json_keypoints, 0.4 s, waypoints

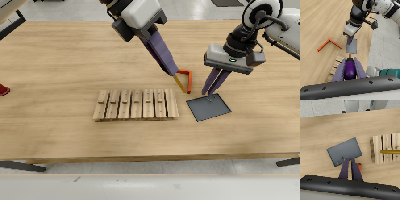R 435 -218 59, -5 8 -100, 26 96 7, 11. L 404 -49 204, -1 -55 -84, -85 -44 29, 31. Base. Camera 143 0 419, 58 0 -82, 0 -100 0
{"right": {"points": [441.7, -227.6, 178.2, 431.2, -232.6, 57.7, 439.3, -202.8, 59.8]}, "left": {"points": [404.6, 16.0, 304.3, 382.1, -60.6, 211.1, 425.7, -38.3, 196.3]}, "base": [0.0, 0.0, 0.000]}

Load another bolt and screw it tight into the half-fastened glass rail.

{"right": {"points": [439.5, -272.4, 177.5, 438.5, -287.2, 57.4, 439.9, -256.2, 57.6]}, "left": {"points": [403.9, 15.5, 305.4, 395.5, -55.5, 208.5, 412.4, -46.7, 202.6]}, "base": [0.1, -0.1, 0.000]}
